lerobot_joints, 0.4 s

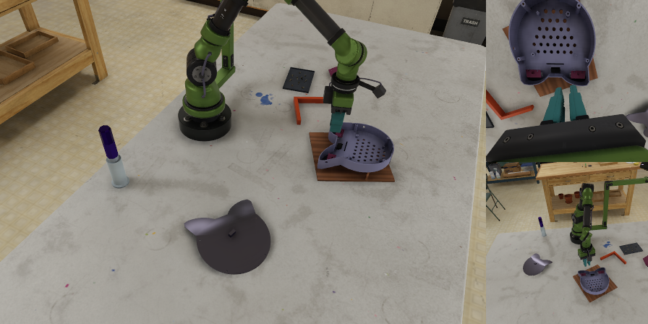R joints -32 23 -35 104 -3 67 136, 408 27 130, 2 0 -100, 29 -96 1, 15. Camera 542 -841 811, -31 64 -70, 90 44 1
{"j1.pos": -31.9, "j2.pos": 23.4, "j3.pos": -34.5, "j4.pos": 103.8, "j5.pos": -2.9, "j6.pos": 66.6, "j7.pos": 136.0, "grip.pos": 16}

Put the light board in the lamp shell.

{"j1.pos": -35.0, "j2.pos": 21.7, "j3.pos": -30.5, "j4.pos": 104.6, "j5.pos": -5.4, "j6.pos": 64.7, "j7.pos": 128.6, "grip.pos": 16}
